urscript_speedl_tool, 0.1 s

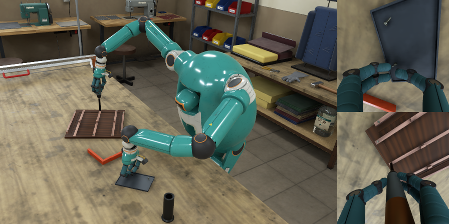R -373 744 1643, -11 99 -1, -38 -5 -92, 19, tips 0 -18 143, 12 17 145, -12 19 145. L -128 878 1073, -3 98 20, -51 16 -85, 7, tips 0 13 129, 12 -12 131, -12 -11 131. Base. Camera 890, 2 47 88, 100 -5 0

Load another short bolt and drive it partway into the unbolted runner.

speedl(in_tool([0.001, -0.007, 0.005, 0.00, 0.00, 0.00]), a=5) # right
rq_move(246) # right
set_thumb([0.000, 0.000, 0.000]) # right
set_index([0.000, 0.000, 0.000]) # right
set_middle([0.000, 0.000, 0.000]) # right
speedl(in_tool([0.000, -0.001, 0.015, 0.00, 0.00, 0.00]), a=5) # left
rq_move(241) # left
set_thumb([0.000, 0.000, 0.000]) # left
set_index([0.000, 0.000, 0.000]) # left
set_middle([0.000, 0.000, 0.000]) # left
set_base([0.000, 0.000, 0.00])
